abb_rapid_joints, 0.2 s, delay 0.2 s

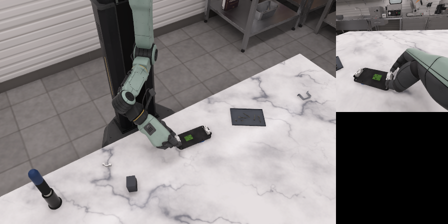R joints 42 -7 110 49 -85 -18, 472 -84 45, 10 61 -79, 99 -13 3, 17, tips 19 31 149, 21 81 150, 8 53 78, -13 50 70. Torso joints 625. Camera 1016 -461 996, -55 34 -76, 53 85 0
MoveAbsJ [42.2,-6.7,109.7,49.4,-85.2,-18.0], vmax, fine, tool0;
g_MoveTo 16.8;
Set_thumb [18.9,31.1,148.7];
Set_index [20.5,80.5,150.1];
Set_middle [8.4,53.4,77.9];
Set_ring [-13.2,50.5,69.6];
Set_torso [624.7];

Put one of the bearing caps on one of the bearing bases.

MoveAbsJ [43.5,-6.3,106.5,51.9,-85.1,-18.6], vmax, fine, tool0;
g_MoveTo 1.7;
Set_thumb [19.4,37.9,147.6];
Set_index [21.3,74.0,148.8];
Set_middle [8.4,53.5,77.9];
Set_ring [-13.2,49.7,70.3];
